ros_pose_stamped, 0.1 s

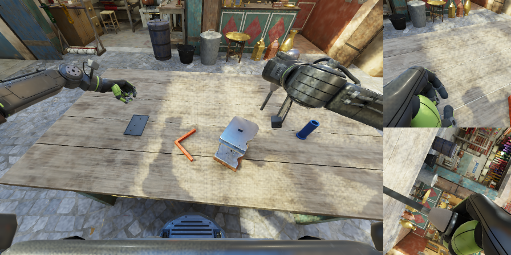R 511 -295 353, 59 -73 -34, 77 64 -4, 0, tips 16 40 122, 23 49 124, 4 47 121, -12 48 122, -28 48 108. L 590 261 190, -17 -58 -79, -98 21 5, 4, tips 17 -33 107, 18 -61 108, 7 -43 74, -10 -40 66, -21 -39 60. Base. Head 0 50. Camera 100 3 580, 64 0 -77, 0 -100 0
right_pose: {position: {x: 0.5113, y: -0.2949, z: 0.3527}, orientation: {x: 0.339, y: 0.745, z: -0.260, w: 0.513}}
right_gripper: {position: 0.0000}
right_thumb: {thumb_x: 0.0155, thumb_y: 0.0405, thumb_z: 0.1222}
right_index: {index_x: 0.0230, index_y: 0.0488, index_z: 0.1241}
right_middle: {middle_x: 0.0041, middle_y: 0.0469, middle_z: 0.1214}
right_ring: {ring_x: -0.0122, ring_y: 0.0480, ring_z: 0.1216}
right_little: {little_x: -0.0276, little_y: 0.0476, little_z: 0.1079}
left_pose: {position: {x: 0.5902, y: 0.2613, z: 0.1902}, orientation: {x: 0.601, y: -0.732, z: 0.182, w: 0.265}}
left_gripper: {position: 0.0044}
left_thumb: {thumb_x: 0.0172, thumb_y: -0.0328, thumb_z: 0.1066}
left_index: {index_x: 0.0179, index_y: -0.0612, index_z: 0.1083}
left_middle: {middle_x: 0.0065, middle_y: -0.0432, middle_z: 0.0738}
left_ring: {ring_x: -0.0097, ring_y: -0.0404, ring_z: 0.0664}
left_little: {little_x: -0.0208, little_y: -0.0391, little_z: 0.0598}
base: {forward: 0.0000, left: 0.0000, turn_left: 0.000}
head: {pan: 0.001, tilt: 0.872}

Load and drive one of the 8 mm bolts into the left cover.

right_pose: {position: {x: 0.5111, y: -0.2954, z: 0.3531}, orientation: {x: 0.340, y: 0.746, z: -0.258, w: 0.511}}
right_thumb: {thumb_x: 0.0156, thumb_y: 0.0614, thumb_z: 0.1134}
right_index: {index_x: 0.0189, index_y: 0.0340, index_z: 0.1171}
right_middle: {middle_x: 0.0050, middle_y: 0.0457, middle_z: 0.1215}
right_ring: {ring_x: -0.0122, ring_y: 0.0479, ring_z: 0.1216}
right_little: {little_x: -0.0293, little_y: 0.0453, little_z: 0.1071}
left_pose: {position: {x: 0.5904, y: 0.2610, z: 0.1902}, orientation: {x: 0.601, y: -0.732, z: 0.181, w: 0.264}}
left_thumb: {thumb_x: 0.0171, thumb_y: -0.0329, thumb_z: 0.1066}
left_index: {index_x: 0.0176, index_y: -0.0612, index_z: 0.1083}
left_middle: {middle_x: 0.0065, middle_y: -0.0434, middle_z: 0.0738}
left_ring: {ring_x: -0.0098, ring_y: -0.0405, ring_z: 0.0657}
left_little: {little_x: -0.0206, little_y: -0.0391, little_z: 0.0600}
base: {forward: 0.0079, left: 0.0288, turn_left: -0.025}
